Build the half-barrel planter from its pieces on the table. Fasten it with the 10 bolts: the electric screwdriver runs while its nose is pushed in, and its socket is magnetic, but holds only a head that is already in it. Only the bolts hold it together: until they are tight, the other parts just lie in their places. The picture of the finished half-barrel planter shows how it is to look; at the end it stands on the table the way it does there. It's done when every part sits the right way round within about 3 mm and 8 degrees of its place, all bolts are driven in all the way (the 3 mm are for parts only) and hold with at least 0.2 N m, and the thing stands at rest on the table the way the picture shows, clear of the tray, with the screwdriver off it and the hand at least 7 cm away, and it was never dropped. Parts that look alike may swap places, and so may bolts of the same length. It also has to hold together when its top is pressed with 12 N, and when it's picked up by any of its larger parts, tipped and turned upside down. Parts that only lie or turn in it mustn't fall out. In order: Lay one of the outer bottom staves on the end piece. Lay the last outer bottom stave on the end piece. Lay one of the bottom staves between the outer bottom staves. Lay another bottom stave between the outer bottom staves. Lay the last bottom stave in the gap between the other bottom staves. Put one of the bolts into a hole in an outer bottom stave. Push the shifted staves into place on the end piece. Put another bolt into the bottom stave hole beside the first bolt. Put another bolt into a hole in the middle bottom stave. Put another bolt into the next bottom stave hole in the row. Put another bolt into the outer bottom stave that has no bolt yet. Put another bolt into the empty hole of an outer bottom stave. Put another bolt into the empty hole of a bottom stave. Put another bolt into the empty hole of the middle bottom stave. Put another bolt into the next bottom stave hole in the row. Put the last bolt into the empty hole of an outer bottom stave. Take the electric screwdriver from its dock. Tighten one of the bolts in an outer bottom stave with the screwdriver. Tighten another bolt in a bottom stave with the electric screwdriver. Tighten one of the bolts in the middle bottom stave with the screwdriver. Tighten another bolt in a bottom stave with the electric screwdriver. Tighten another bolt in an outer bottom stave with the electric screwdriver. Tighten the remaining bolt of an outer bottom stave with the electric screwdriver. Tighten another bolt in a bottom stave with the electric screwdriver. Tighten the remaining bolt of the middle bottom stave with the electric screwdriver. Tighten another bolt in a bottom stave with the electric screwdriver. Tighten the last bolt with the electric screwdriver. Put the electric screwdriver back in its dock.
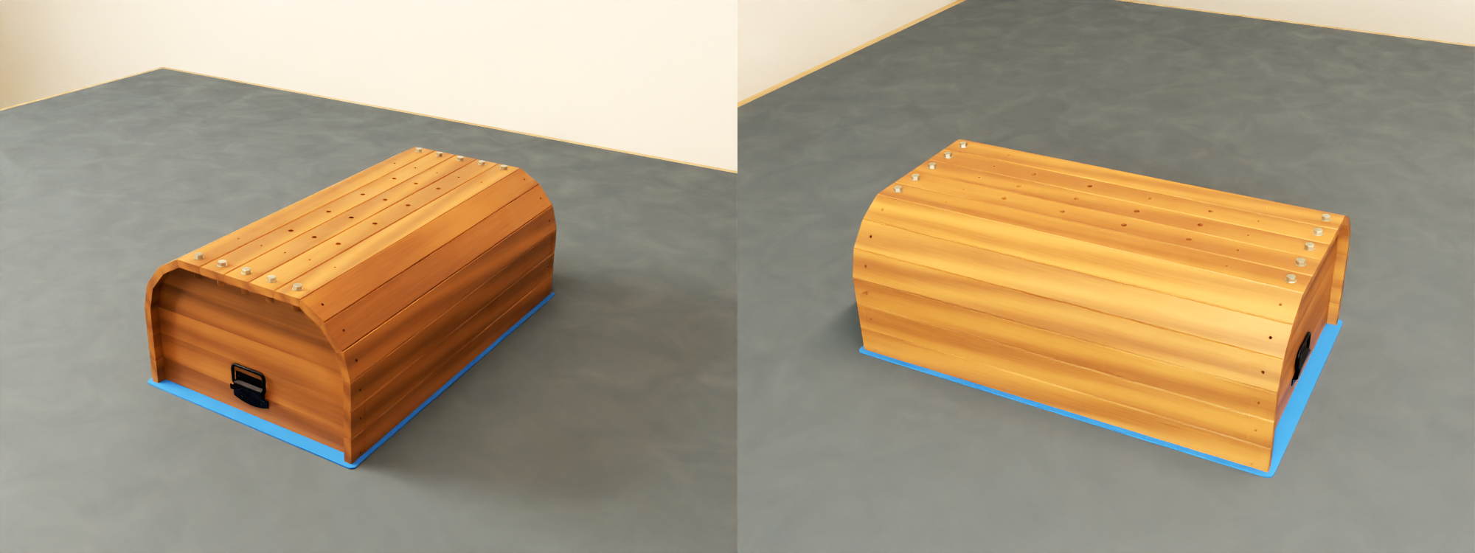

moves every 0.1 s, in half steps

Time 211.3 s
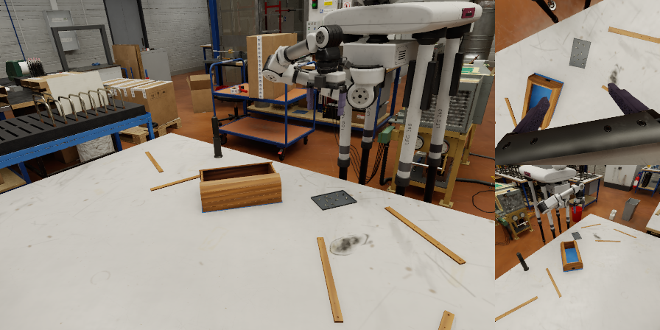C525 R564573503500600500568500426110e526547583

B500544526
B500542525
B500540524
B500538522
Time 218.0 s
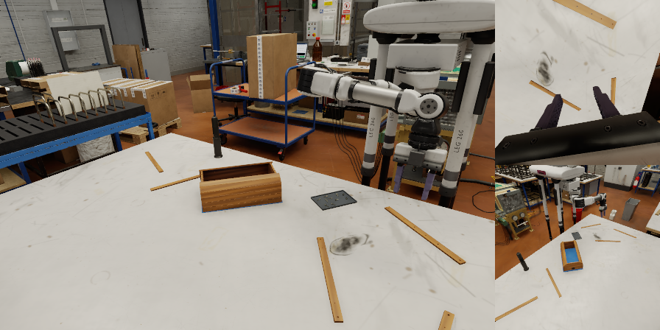C525 R602613426484597483577501436057e550547505

R506578412485500510500
R505578415485500510500
R504576416486500511500
R506574417486500511500
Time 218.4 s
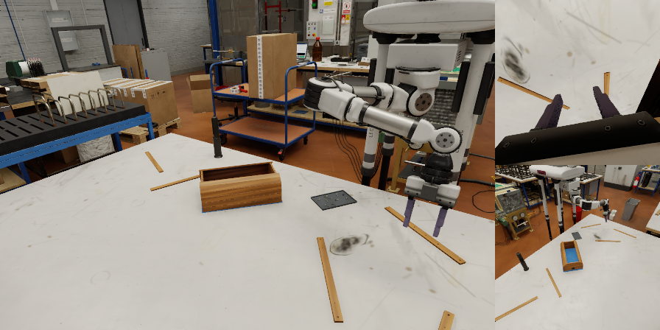C525 R603629409477594474577501436057e552554488

R507576414486500511500
R508576416486500509500e525556428
R508578416486500509500
R507576419488500508500
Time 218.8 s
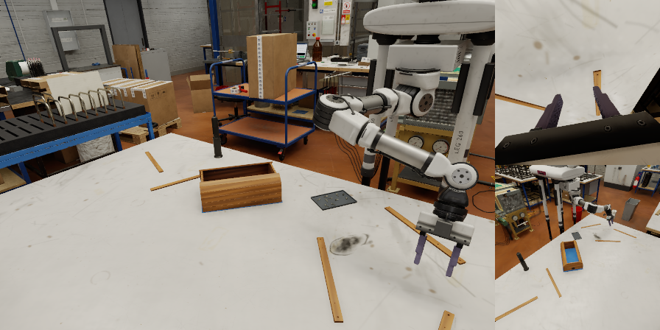C525 R604645392471589466577500436057e557564473

R509570422488498508500
R508562429492498506500
R507548446494500505500
R503536461
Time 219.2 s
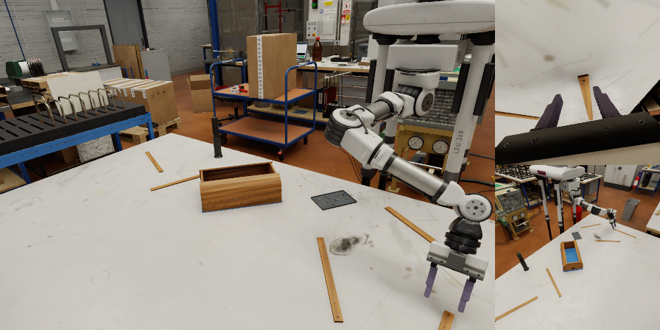C525 R605656379467586461577501437057e564573462

R503522474
R501512484498500501500
R502506490
R500504496
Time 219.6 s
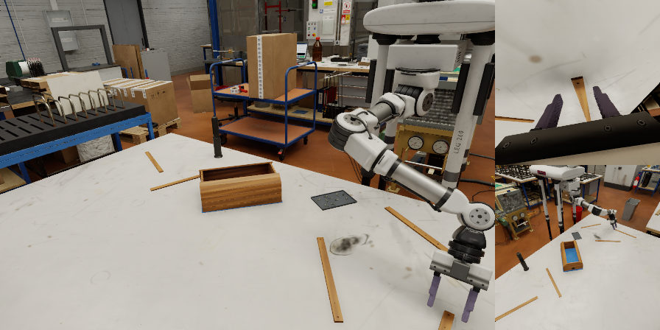C525 R606659376467586461577501436057e566575459

hold
hold
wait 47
R499500498500500500477
R493502490505500496500
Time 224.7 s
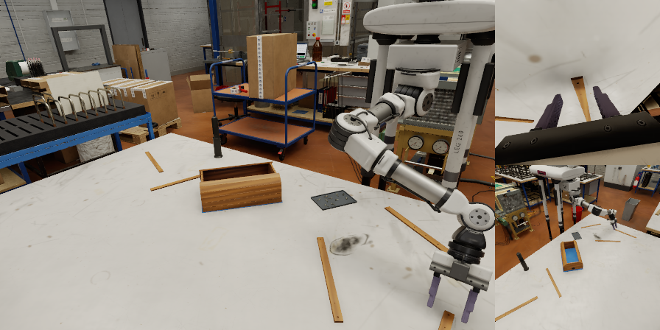C525 R605659375467586461577501437057e566575459

R484502477509500491500
R470504461517500485500
R462504449523500480500e514512484
R453504440526502476500
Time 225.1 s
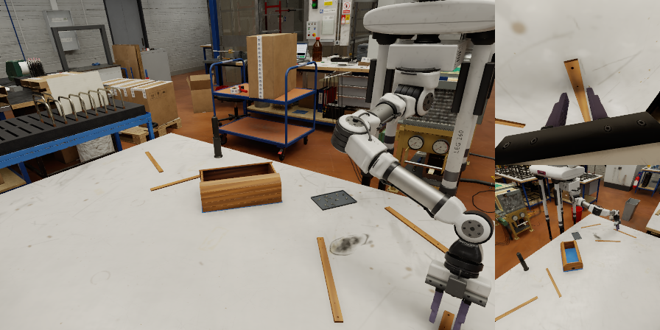C525 R599660367477594473577500436034e567576458

R452504437528502475500
R450504438529502477500
R454502442527500478500
R461502452522500481500
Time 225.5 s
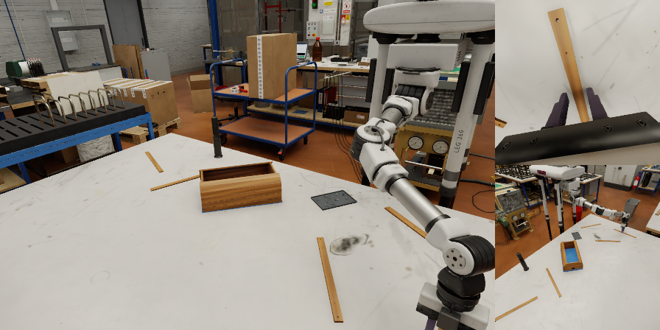C525 R589661355494600493576501436034e578581447

R468502462517500485500
R479508475511500490500
R487514486505500496500
R493516495502502499500
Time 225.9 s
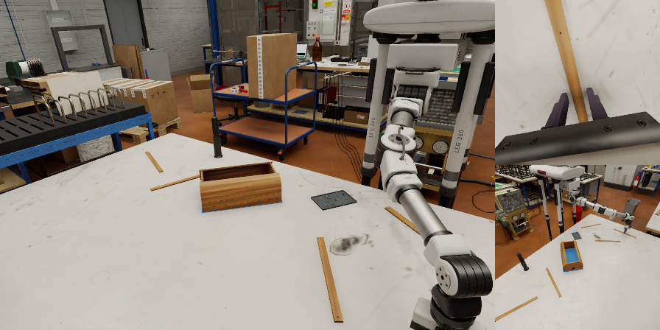C525 R585662350500600500576500436034e591584438

R496514500
R500510500
R496506500
R497504499
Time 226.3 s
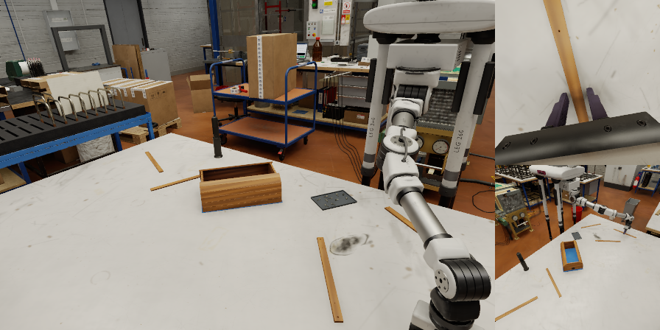C525 R585664350500600500576500435034e593585438

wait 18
R497500499
hold
R498498501500500500497
R498498501
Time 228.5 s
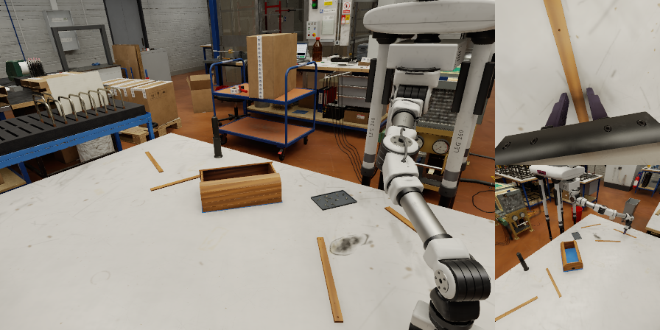C525 R585664350500600500576500435034e592585438

hold
hold
hold
R500500500501500502497
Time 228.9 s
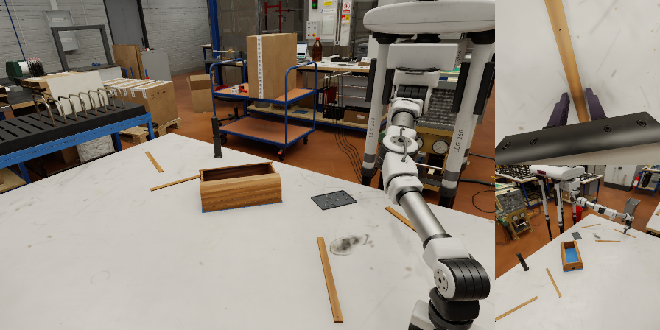C525 R585664350500600500576500435031e592585438

hold
R500500500500500500497
hold
R500500500500500500497
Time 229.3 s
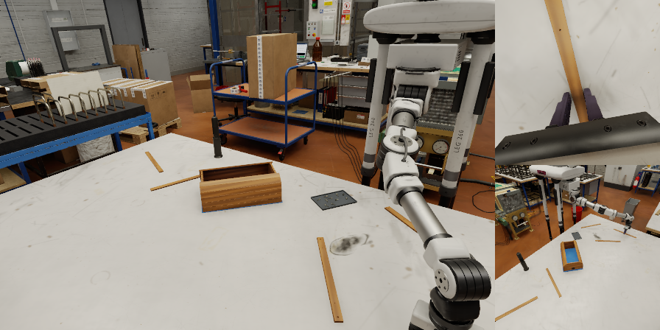C525 R585664350500600501576500435025e593585438

hold
R500500500500500500497
hold
R500500500500500500497
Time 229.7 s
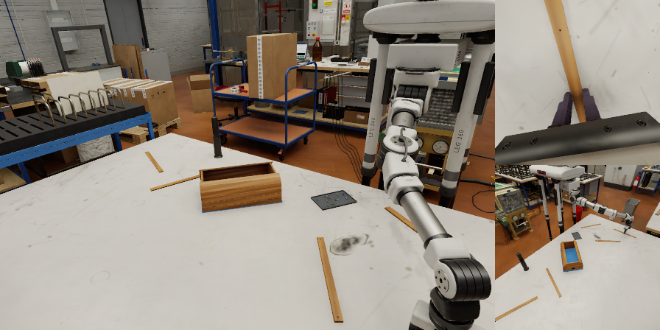C525 R585664350500600501576501435021e593585438

hold
hold
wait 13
R500490500
R500474500
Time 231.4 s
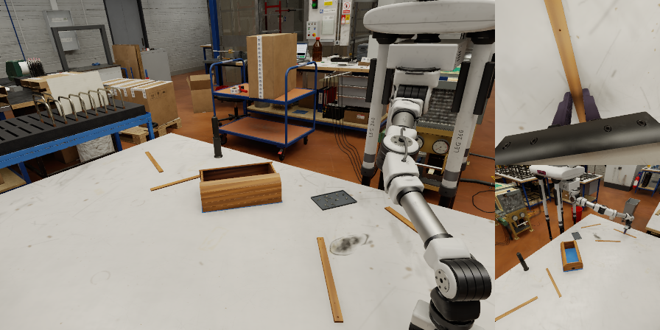C525 R585663350500600501576501435021e592585438

R500462500
R502462499
R500472500
R500480500
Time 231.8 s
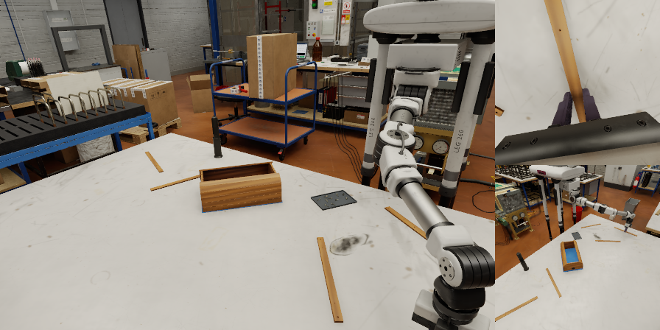C525 R585656350500600501576501435021e590581438

R500490500
R500494500
R500496500
hold
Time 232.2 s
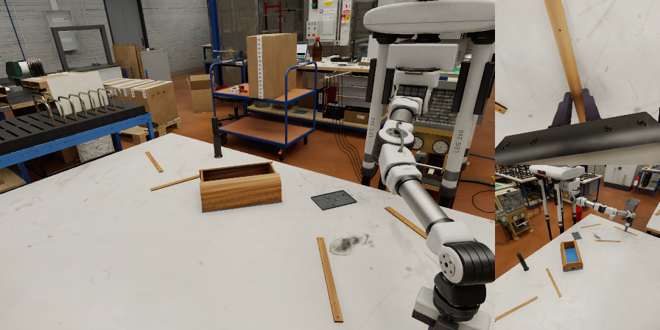C525 R585654350500600501576501435021e589580439

hold
hold
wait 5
B500496500
B500487500
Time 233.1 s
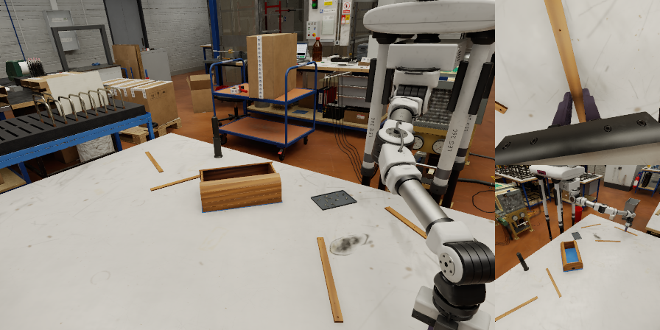C525 R585654350500600501576501435021e589580439

B500477500
B500470500
B500465500
B500463500
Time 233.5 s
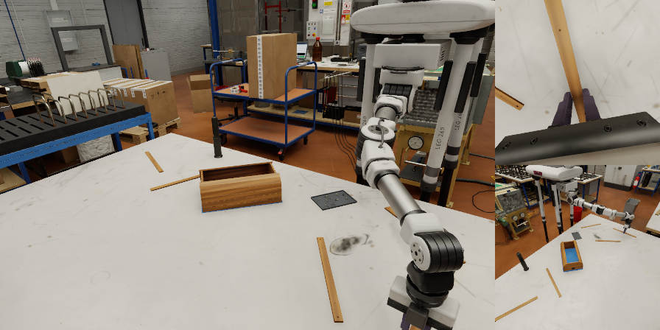C525 R575654359500600501576501435021e581580446

B500465500
B500470500
B500478500
B500487500
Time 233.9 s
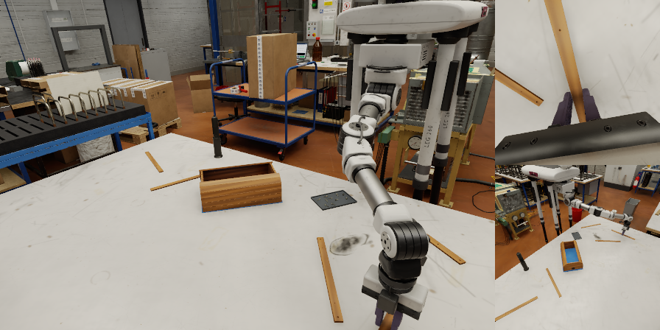C525 R566654366500600501576500435021e571580454

hold
hold
hold
hold
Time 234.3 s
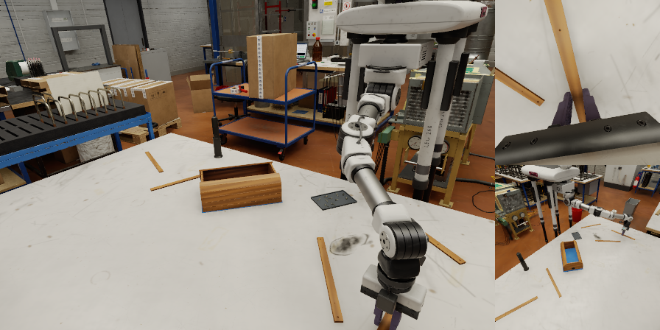C525 R566654366500600501576501435021e570580455

hold
hold
hold
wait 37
R496494506500504500500
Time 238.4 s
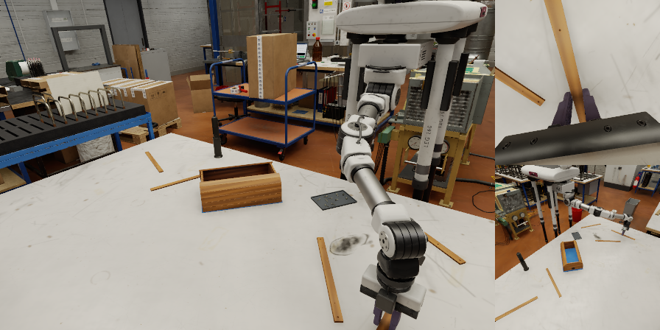C525 R566654366500600501576501435021e570580455

R489488514500510500500
R479478530500520500500
R472472543500530500500
R464468558500540500500
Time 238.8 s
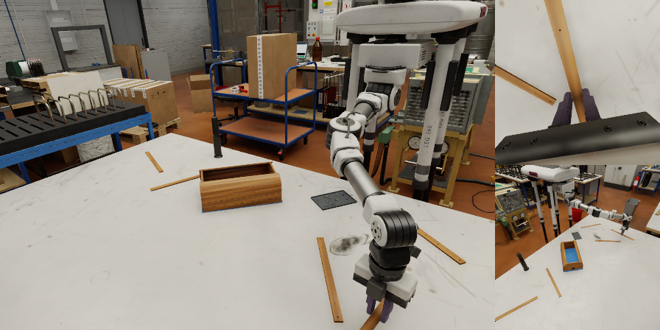C525 R562650372499600500567501426021e561577461

R458466569500546500500
R452468575502550499500
R452474575501552497500
R451476573499552498500
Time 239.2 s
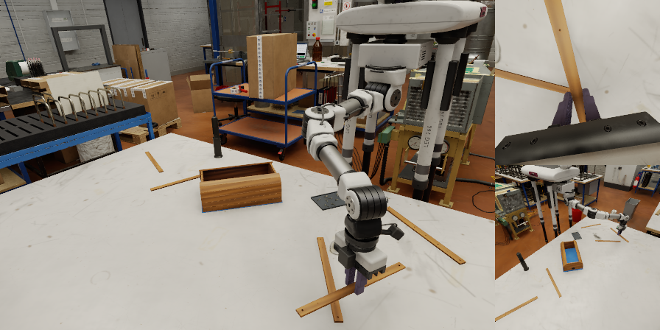C525 R553644386500600500538501407021e546572475

R452478575500552500500
R452476575502552499500
R452478575502552499500
R452480575502552499500
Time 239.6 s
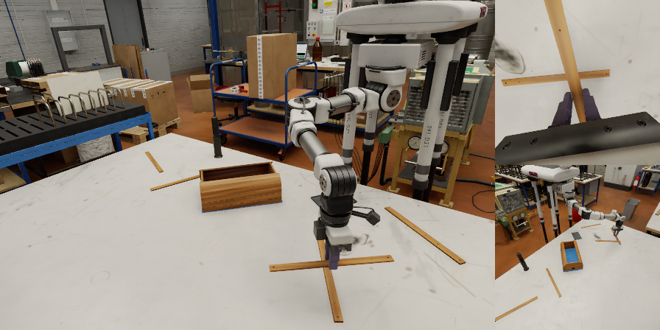C525 R543639401500600500501500400021e536569491

R454482574500550500500
R454482574500550500500
R452484575502552499500
R452484575502552499500
